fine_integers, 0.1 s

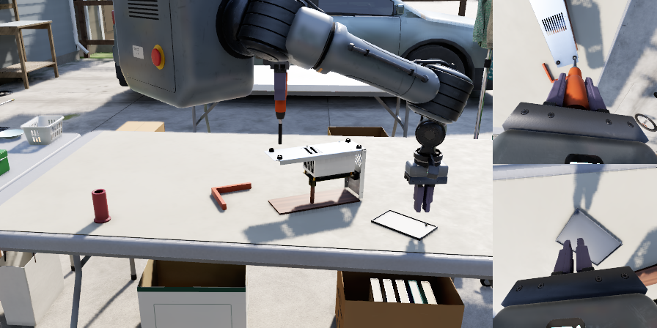R 533 -262 72, 0 0 -100, -80 60 0, 12. L 311 54 352, -1 0 -100, -70 -71 0, 35. Base. Camera -522 -924 642, 55 75 -36, 80 -60 -2
53350,-26241,7161,-13995,28126,-16,1170,31137,5353,35244,-29049,11947,94,3463,0,0,0

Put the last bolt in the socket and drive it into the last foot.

54522,-26284,6661,-9814,29845,-16,1170,31180,5383,35314,-29045,11946,86,2464,6,-1,0
